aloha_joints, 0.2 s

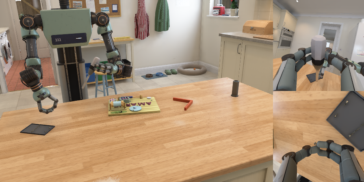R joints 17 2 90 23 -105 86, 509 -166 66, 2 35 -93, 17 -92 -35, 0, tips 0 -5 128, 12 4 130, -12 4 130. L joints 0 13 98 120 -66 11, 500 97 296, 35 -88 32, -94 -30 18, 27, tips 0 22 144, 12 -23 146, -12 -22 146. Torso joints 731. Base. Camera 1845 -94 617, -89 29 -34, 32 95 -4
[0.003, 0.219, 1.711, 2.086, -1.145, 0.194, 0.21, 0.000, 0.022, 0.144, 0.012, -0.023, 0.146, -0.012, -0.022, 0.146, 0.292, 0.033, 1.577, 0.409, -1.828, 1.507, 0.00, 0.000, -0.005, 0.128, 0.012, 0.004, 0.130, -0.012, 0.004, 0.130, 0.731, 0.000, 0.000, 0.000]

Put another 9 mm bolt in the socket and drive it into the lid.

[0.002, 0.218, 1.713, 2.086, -1.144, 0.195, 0.10, 0.000, -0.009, 0.129, 0.012, 0.002, 0.137, -0.012, 0.003, 0.136, 0.263, 0.024, 1.599, 0.590, -1.768, 1.384, 0.00, 0.000, -0.005, 0.128, 0.012, 0.004, 0.129, -0.012, 0.003, 0.129, 0.731, 0.000, 0.000, 0.000]
